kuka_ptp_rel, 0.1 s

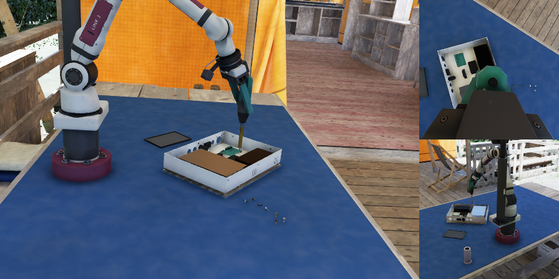R joints 7 18 104 12 43 -62, 468 2 221, 39 19 -90, 46 -89 1, 34. Camera 283 -1167 557, 7 93 -35, 100 -5 8

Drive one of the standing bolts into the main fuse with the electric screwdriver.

PTP_REL {A1 -1.76, A2 -1.03, A3 2.86, A4 2.52, A5 -0.66, A6 -4.73}
GRIP(0.5)
